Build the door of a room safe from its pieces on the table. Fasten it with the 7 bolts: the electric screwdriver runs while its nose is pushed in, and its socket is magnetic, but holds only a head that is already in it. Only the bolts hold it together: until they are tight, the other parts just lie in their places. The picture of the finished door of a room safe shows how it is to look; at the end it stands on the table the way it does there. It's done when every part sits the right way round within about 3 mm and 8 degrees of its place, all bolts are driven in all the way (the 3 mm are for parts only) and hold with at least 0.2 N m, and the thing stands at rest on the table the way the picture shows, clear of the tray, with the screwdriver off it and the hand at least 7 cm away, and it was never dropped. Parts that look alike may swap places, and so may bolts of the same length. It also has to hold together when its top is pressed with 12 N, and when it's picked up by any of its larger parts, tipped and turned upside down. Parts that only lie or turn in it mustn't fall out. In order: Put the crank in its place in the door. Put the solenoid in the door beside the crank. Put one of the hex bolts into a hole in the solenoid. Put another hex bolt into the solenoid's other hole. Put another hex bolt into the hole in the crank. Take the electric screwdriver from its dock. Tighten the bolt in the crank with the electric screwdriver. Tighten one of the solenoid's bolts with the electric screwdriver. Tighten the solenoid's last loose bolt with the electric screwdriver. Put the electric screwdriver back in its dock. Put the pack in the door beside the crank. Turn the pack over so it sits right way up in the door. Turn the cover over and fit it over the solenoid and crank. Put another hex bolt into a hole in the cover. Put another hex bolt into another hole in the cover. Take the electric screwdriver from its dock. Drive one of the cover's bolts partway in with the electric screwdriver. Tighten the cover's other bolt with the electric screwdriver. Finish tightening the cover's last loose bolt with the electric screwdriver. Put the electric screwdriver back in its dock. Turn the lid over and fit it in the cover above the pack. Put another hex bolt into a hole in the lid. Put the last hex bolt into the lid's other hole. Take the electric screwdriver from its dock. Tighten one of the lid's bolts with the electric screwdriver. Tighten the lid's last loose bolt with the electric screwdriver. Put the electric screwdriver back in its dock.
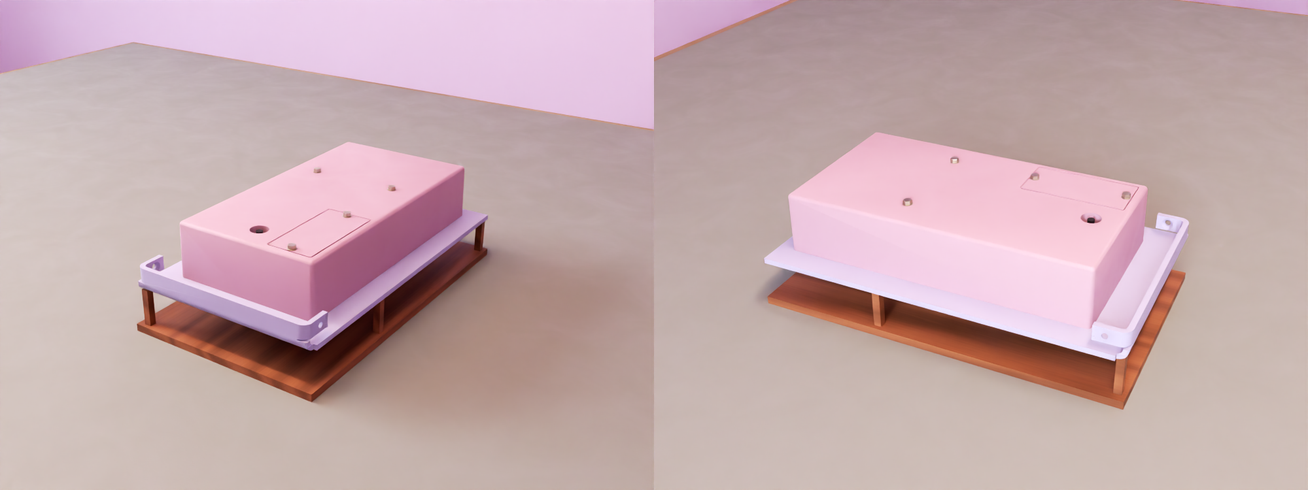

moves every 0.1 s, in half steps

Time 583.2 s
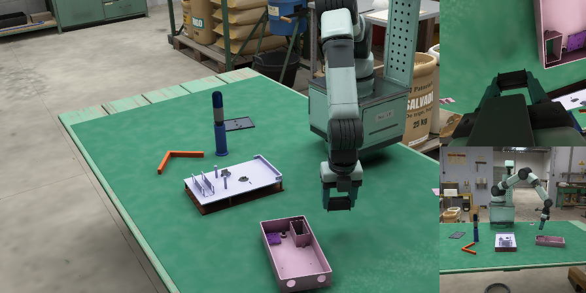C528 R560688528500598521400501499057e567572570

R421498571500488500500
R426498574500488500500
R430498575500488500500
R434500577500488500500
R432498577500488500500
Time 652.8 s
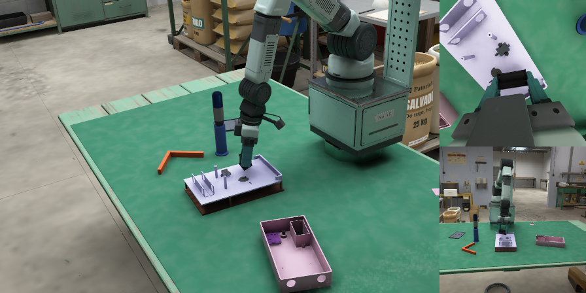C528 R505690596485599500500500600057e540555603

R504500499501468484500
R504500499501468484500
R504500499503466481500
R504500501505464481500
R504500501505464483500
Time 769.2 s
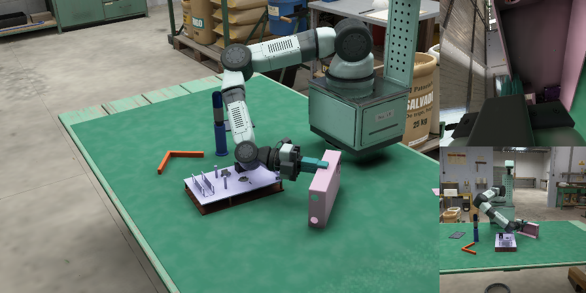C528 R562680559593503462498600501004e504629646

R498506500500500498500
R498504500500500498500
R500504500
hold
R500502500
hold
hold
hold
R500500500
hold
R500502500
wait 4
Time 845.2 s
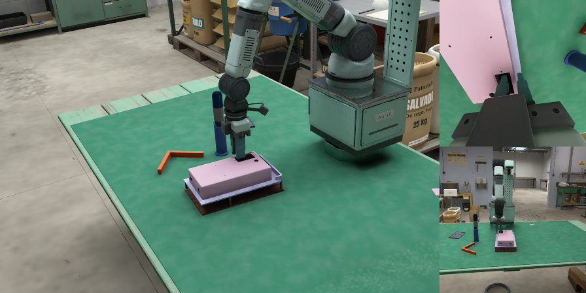C528 R500688604500600502462498592022e532555618

R498416500500500500505
R496404503
R494400513502502500500
R489400530500504500500
R484412550500506500497
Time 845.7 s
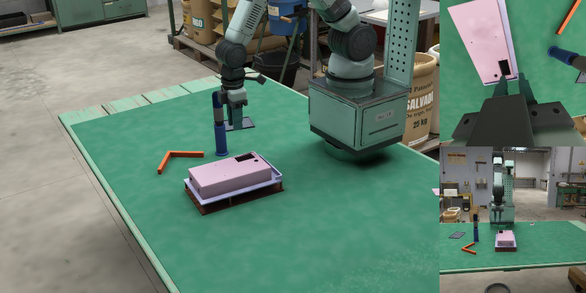C528 R499663607499600502463498593027e546540626

R480430569500508500500
R476442581500510498500
R473452588500510498500
R475460588500510500500
R474466596500512500500
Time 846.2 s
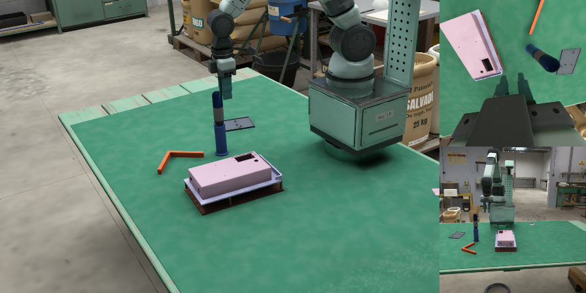C528 R493647628500600501471499596024e553534638

R478478595500512500500
R479488599500512500500
R481496601500510500500
R484502602500510500500
R486508604500512500500
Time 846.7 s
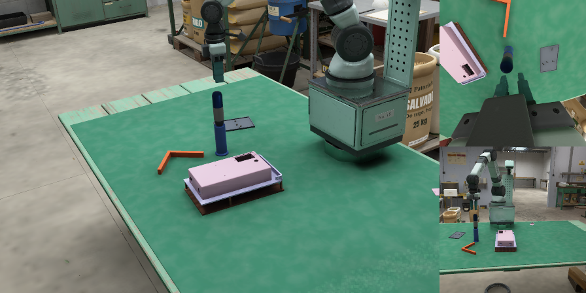C528 R487644655500600501481499598024e551535648

R489516599500512500500
R494522601500510500500
R498528602500510500500
R500532602500510502500
R501538599500510502500
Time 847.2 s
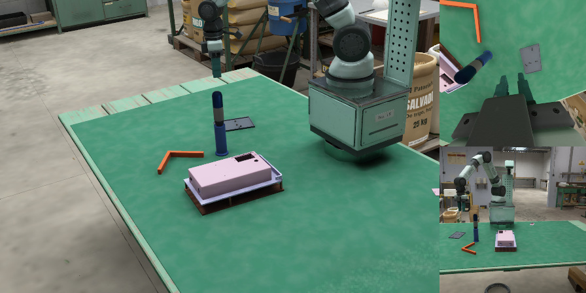C528 R486650682500600500491500600024e545540659

R502544593500508500500
R503558585500508500500
R504574570500506500500
R504588548500504500500
R503598528
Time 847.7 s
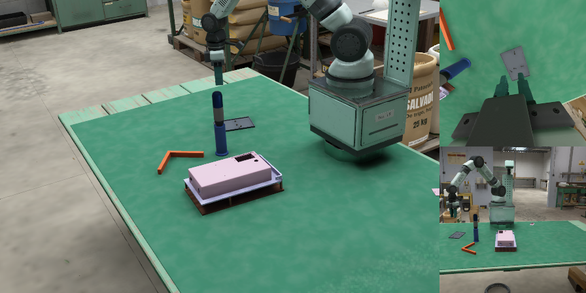C528 R487667703500600499497501600024e536551672

R500602512
R499598504502502502500
R498584498
R499574496
R500558498
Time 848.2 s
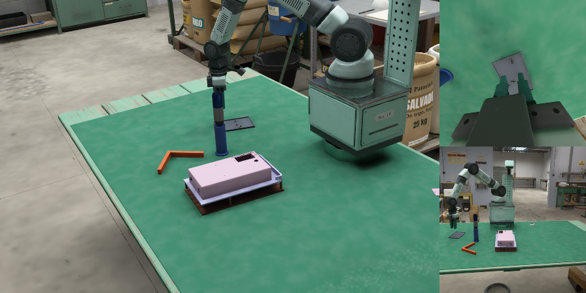C528 R487692704500600500498500600024e526566679

R502548500
R500534502
R500522502
R500510500
hold
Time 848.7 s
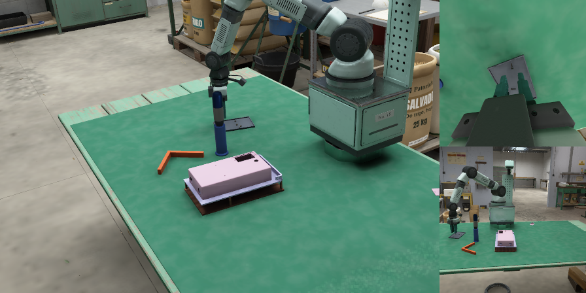C528 R487700704500600500498500600024e523572681

hold
hold
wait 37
R500506500500500500488
R500518500
R500528500
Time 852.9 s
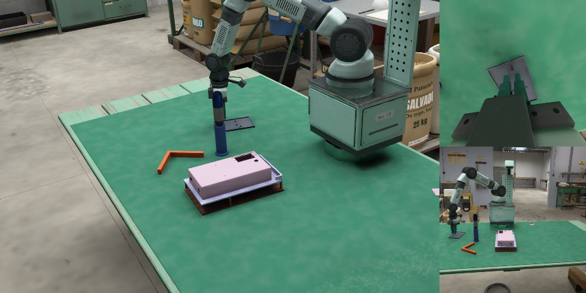C528 R487703704500600500498500600012e522573681

R500534500500502500500
R500532500
R500526500
R500516502
hold
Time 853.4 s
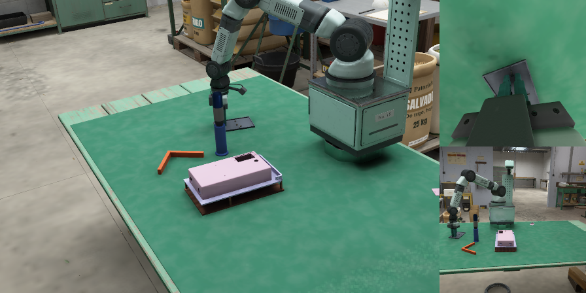C528 R487709704500600500499500600012e520579683

hold
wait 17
R500502500
R500504500
R500504500
R500504500
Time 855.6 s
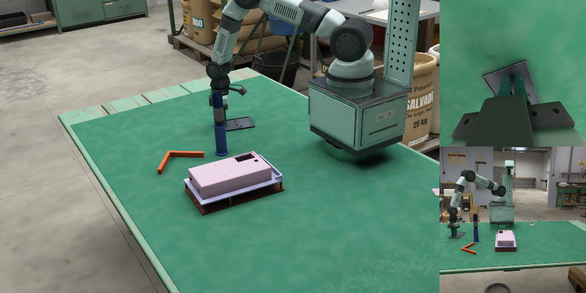C528 R487710704500600500499500600012e520579683

hold
hold
hold
hold
R500502500500500500488
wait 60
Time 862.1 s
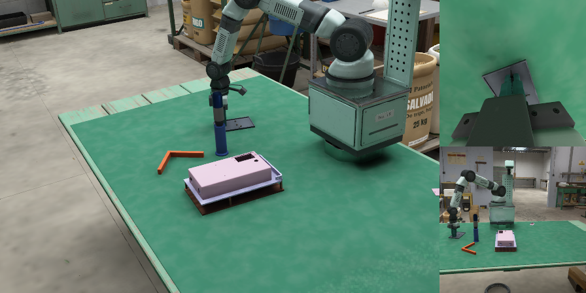C528 R487710704500600500499500600006e520579683

R500492500
R500476500
R500452500
R502430498
R500410498e537434489
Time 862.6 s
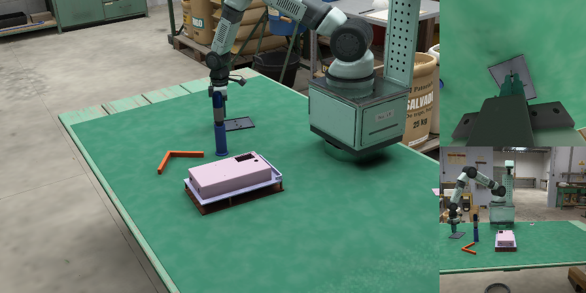C528 R487698704500600500499500600006e523572681

R500400500
R501398504
R500396502
R500396500
R498392498
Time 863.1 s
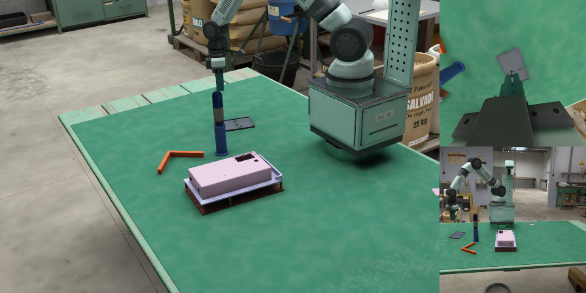C528 R487670704500600500499500600006e535553676

R497394494500502498500
R496392489499506496500
R497400472498516490500
R497416450497528482500
R495428428496538476500
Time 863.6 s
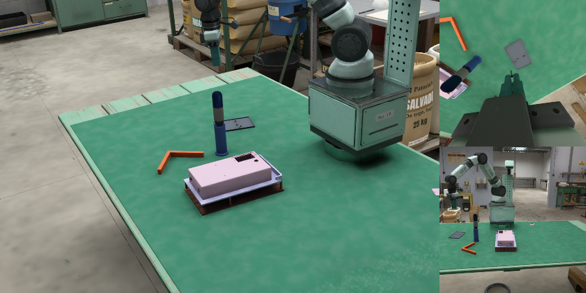C528 R486643696508600498515501599006e543543666

R493438414495544472500
R491444406493546473500
R491448402489548473500
R490450400485550472500
R490454400481552471500
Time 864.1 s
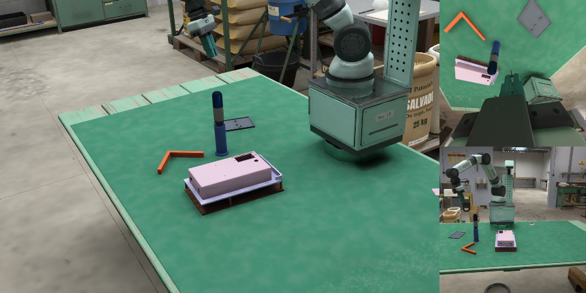C528 R484628670529594481556500583006e539543657

R492464398477552472500
R494478399473552472500
R494488397469552473500
R494492396465552476500
R496496395462552478500
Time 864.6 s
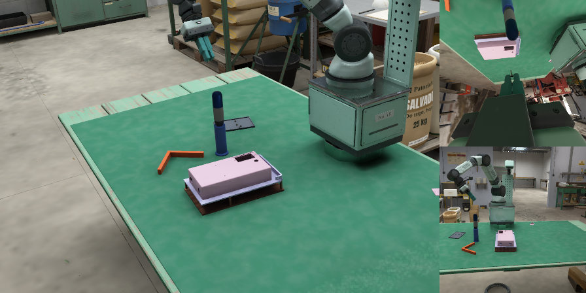C528 R483623643532575442588500548006e536546655

R494498397460552483500
R494506397461554489500
R494518397462556493500
R498532399465554496500
R501546404467552500500
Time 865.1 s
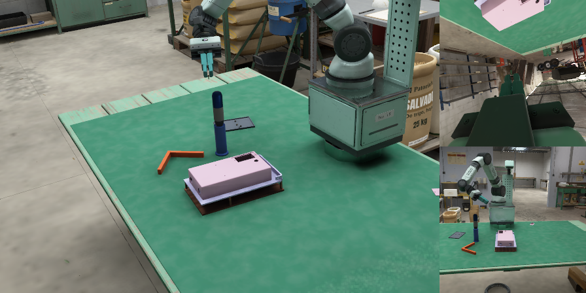C528 R482627615501547412600501501006e539543654

R502552408470550501500
R501554414472550503500
R500558419472550505500
R499562427477546508500
R500578441483536507500
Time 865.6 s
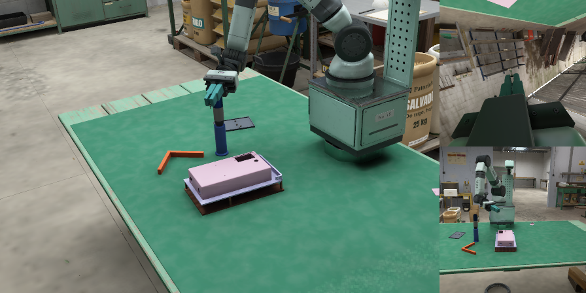C528 R481641593461523411592500460006e532549652

R501596461491524504500e423584477
R501606482496514503500
R501610496
R500602500500502500500
R502592498
